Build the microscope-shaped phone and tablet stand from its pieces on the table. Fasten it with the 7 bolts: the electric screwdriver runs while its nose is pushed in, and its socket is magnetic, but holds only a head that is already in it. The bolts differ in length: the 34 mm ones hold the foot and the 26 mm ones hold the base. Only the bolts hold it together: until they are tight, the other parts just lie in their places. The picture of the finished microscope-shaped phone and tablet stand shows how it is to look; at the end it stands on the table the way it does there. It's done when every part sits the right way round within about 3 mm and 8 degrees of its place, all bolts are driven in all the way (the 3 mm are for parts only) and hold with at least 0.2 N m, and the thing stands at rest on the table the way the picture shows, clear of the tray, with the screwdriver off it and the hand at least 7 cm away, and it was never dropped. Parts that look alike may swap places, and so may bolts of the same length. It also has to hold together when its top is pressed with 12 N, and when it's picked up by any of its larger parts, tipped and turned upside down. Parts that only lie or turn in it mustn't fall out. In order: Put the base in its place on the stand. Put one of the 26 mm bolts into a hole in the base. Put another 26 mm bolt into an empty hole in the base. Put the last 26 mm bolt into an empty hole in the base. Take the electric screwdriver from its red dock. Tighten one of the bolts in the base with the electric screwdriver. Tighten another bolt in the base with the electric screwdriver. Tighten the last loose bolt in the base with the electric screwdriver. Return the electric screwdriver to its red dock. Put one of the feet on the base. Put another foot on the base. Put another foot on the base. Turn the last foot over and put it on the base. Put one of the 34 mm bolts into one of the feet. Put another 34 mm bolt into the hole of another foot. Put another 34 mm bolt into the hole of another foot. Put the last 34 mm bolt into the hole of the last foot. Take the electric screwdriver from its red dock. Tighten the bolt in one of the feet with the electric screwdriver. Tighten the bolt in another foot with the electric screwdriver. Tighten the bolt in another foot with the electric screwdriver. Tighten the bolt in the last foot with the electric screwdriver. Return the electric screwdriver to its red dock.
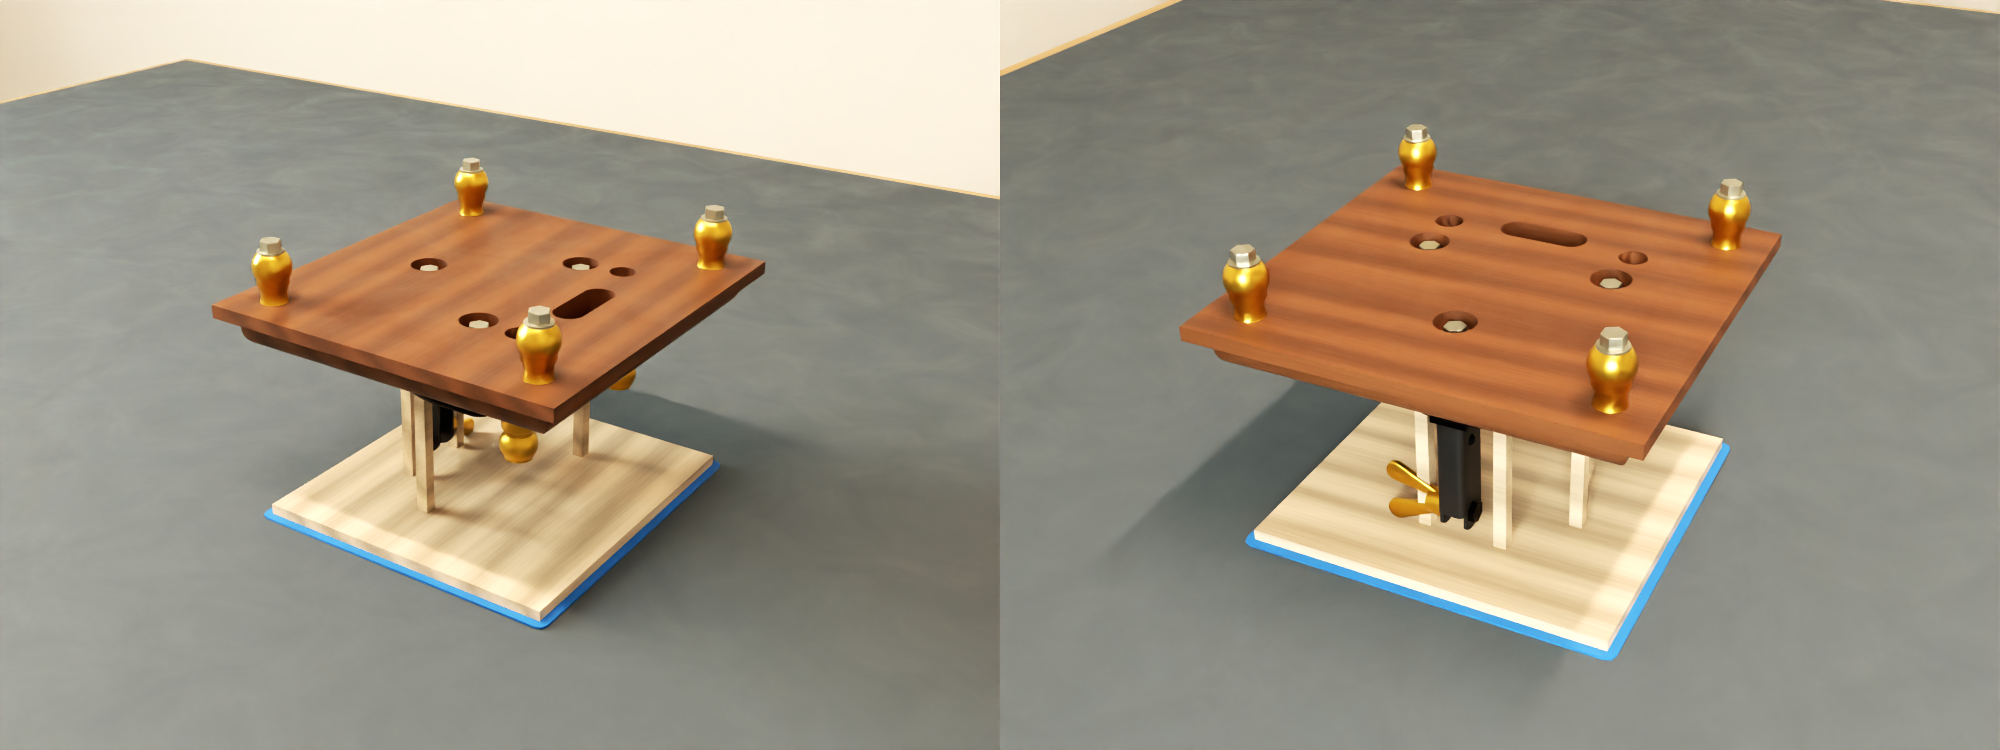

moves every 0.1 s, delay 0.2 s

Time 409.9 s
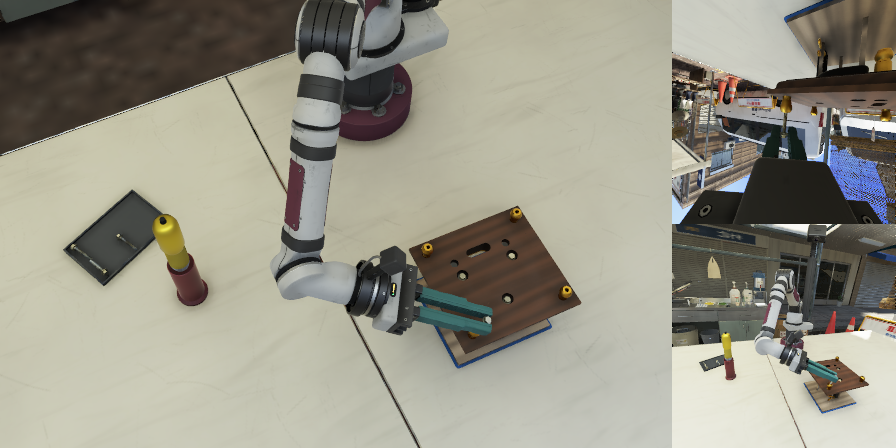C560 R549712341596524487514496599011

R496500500498501486500
R496501500498501486500
R497501500498500488500
R498502500499500490500
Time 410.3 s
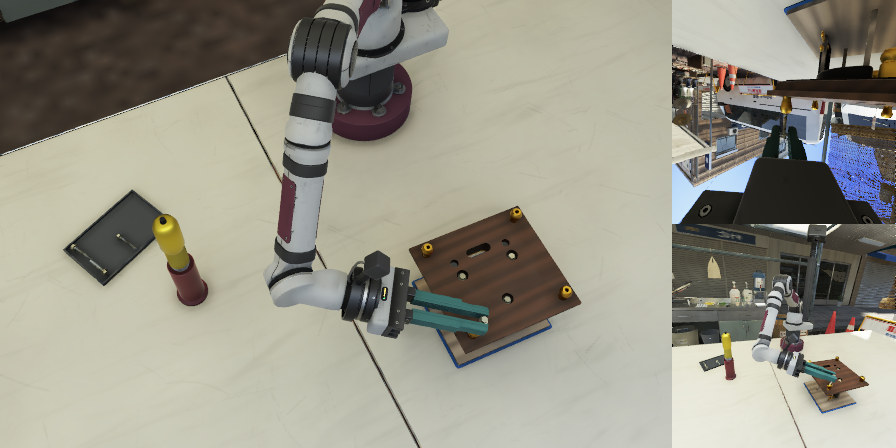C560 R548712341599510486514496599011

R499504500499500493500
R500505500499500496500
R500505501500500498500
R500505501
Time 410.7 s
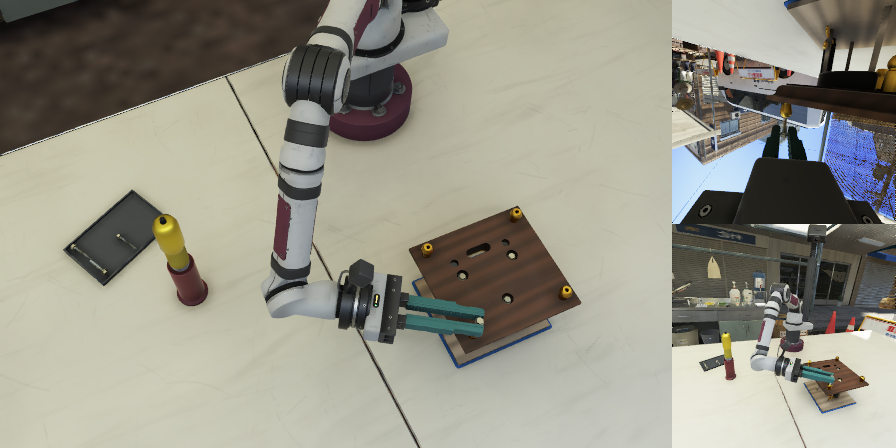C560 R547713341599497487513496599011

R499505501
R500505500
R500503500
R500502500
